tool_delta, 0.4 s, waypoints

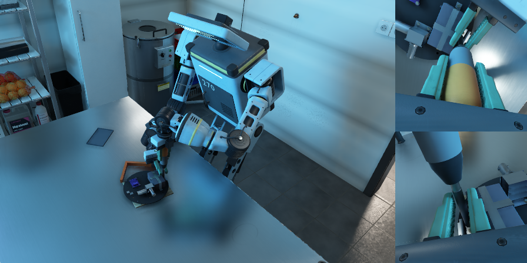R -108 1039 1068, 41 25 -88, -91 0 -42, 17. L -103 940 1066, -4 100 1, 72 2 69, 34. Base. Camera 1113, 3 60 80, 100 -5 0

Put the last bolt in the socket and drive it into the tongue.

R499499500500501500500 L500500494500500500466 B500500500
